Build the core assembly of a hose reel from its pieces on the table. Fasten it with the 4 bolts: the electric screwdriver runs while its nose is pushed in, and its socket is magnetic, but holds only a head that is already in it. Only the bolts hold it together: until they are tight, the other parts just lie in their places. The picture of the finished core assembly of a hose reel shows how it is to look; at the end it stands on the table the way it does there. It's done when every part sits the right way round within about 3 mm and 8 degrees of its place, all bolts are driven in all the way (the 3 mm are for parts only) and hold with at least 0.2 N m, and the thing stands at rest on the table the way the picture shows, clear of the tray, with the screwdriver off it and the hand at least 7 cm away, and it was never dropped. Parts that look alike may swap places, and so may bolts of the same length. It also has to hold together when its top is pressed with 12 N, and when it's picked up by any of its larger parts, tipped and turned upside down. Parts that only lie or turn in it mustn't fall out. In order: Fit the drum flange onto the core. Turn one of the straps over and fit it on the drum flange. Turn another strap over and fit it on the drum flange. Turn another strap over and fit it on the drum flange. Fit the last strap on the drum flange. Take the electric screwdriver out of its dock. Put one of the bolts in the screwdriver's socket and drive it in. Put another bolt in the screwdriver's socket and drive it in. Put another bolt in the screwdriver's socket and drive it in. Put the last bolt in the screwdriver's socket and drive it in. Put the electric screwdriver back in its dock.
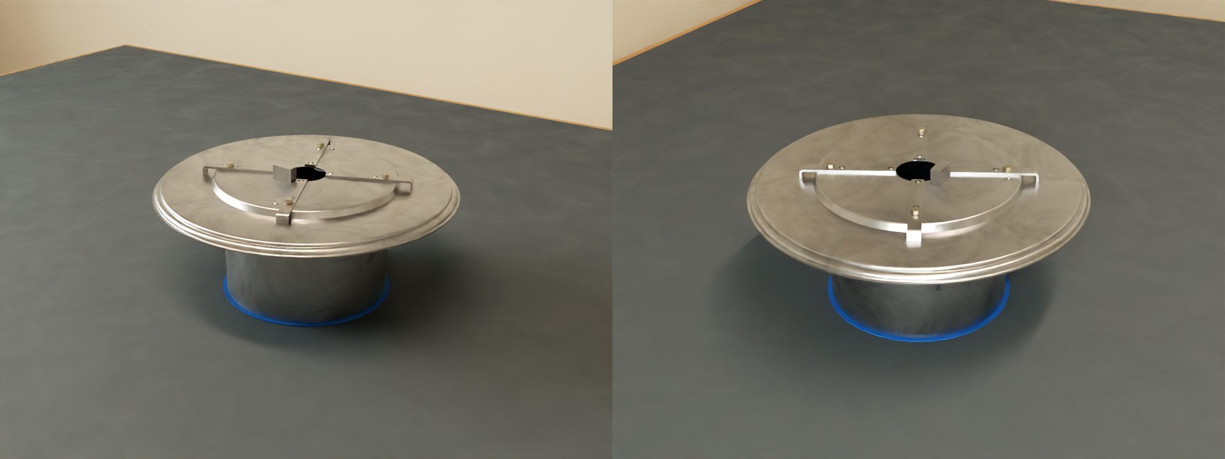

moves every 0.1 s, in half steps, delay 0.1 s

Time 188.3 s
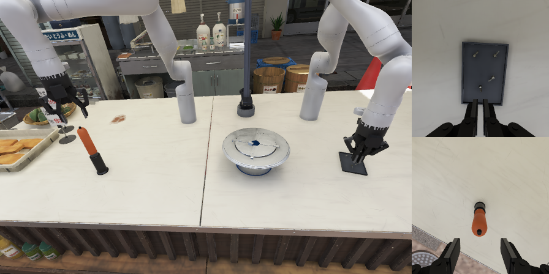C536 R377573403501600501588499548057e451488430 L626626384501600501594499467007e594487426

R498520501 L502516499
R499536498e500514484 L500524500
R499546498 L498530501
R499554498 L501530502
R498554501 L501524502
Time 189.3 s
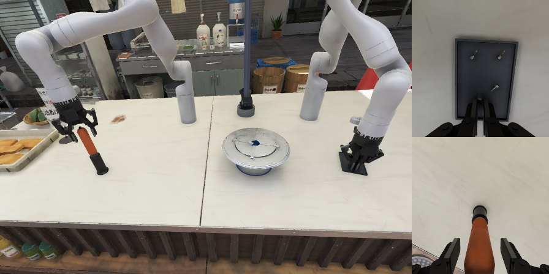C536 R377594403501600501588499548057e451494424 L627635384501600500594499467007e595492420

R498510501
R500504500
hold
R502500499500500500460
R500500500500500500460
R500500500500500500460
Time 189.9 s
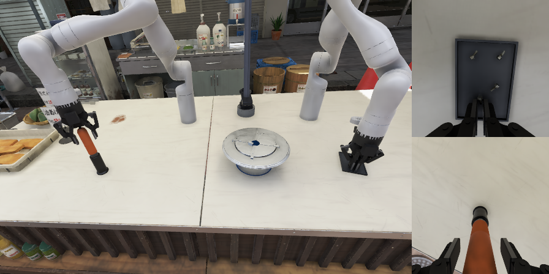C536 R377596403501600501588499548057e450495423 L627635384501600500594499467007e595492420

R500500500500500500460
R500500500500500500490
R500500500500500500490
R500500500500500500490 L501504502500500500495
hold
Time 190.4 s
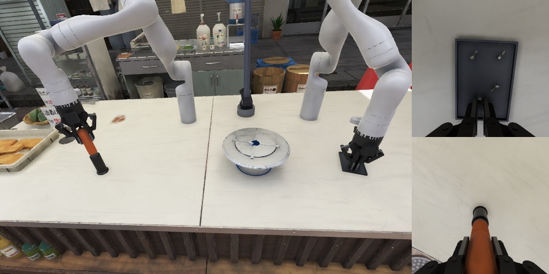C536 R377596403501600501588499548031e450495423 L627635384501600500594499467007e595492420

hold
hold
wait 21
R500494500 L500500500
R501484502 L500496500
R501468502 L500490500
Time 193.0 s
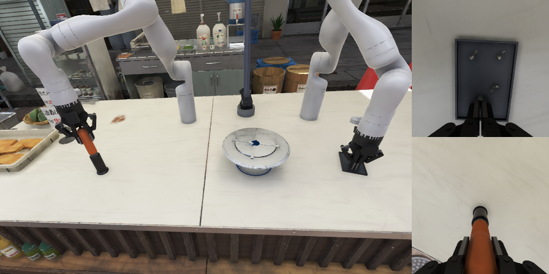C536 R377596403501600501588499548031e450495423 L627635384501600500594499467002e595492420

R498454501 L499482498500502500500
R497446499e504488511 L497476499499510503500
R499442503 L497474499500520504500
R501438502 L497476502500530504500
R500430500 L493478499499540507500
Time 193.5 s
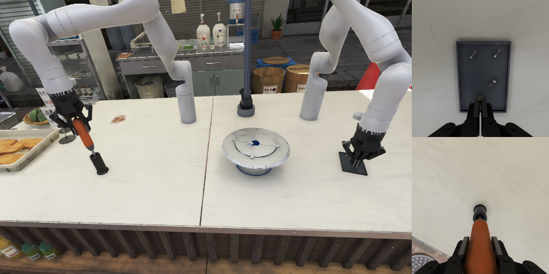C536 R377585404501600501588499548031e451492426 L626630385499600500592501460002e597488423

R506426499499498498500 L490482499499552510500
R513432499501494497500 L487484498497558511500
R532446496500486496500 L482488501497558511500
R556466494499478494500 L481488499494556510500
R578482492498472492500 L482490501492558511500e562482509
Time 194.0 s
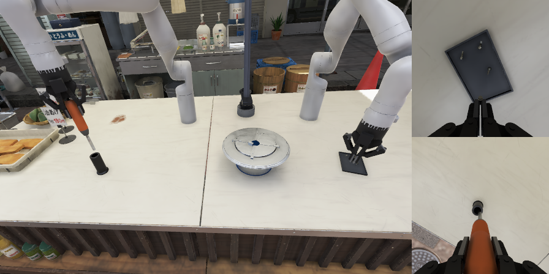C536 R380568404502600501585498552031e452486432 L623625385491600501563506423002e606483426

R588494494498470492500 L482490501492558511500e584480510
R592498492498470492500 L482490501491558512500e587484508
R591496490498470492500 L481490499491556512500e570490506
R593496489497470490500 L483490498491556512500e567494506
R591498490497472490500 L481490499488556511500e567496506
